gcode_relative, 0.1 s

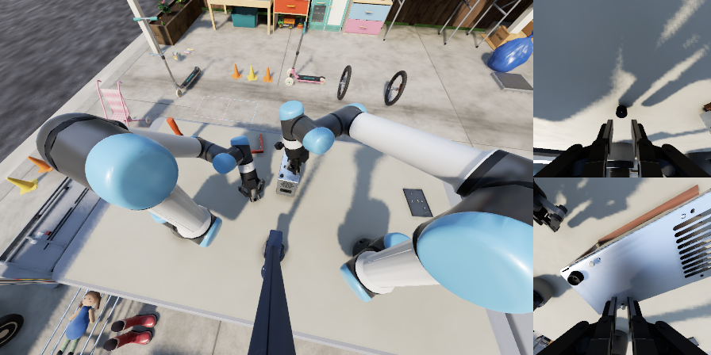R 325 -44 195, -13 -22 -97, 87 -50 0, 14. L 228 129 42, -50 -29 -82, 52 -85 -1, 25. Camera -95 12 846, 48 9 -87, 18 -98 0

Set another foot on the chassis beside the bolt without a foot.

T2 G91 G1 X1.4 Y0.0 Z-1.1 A-1.7 B3.0 C-0.2 S25.0
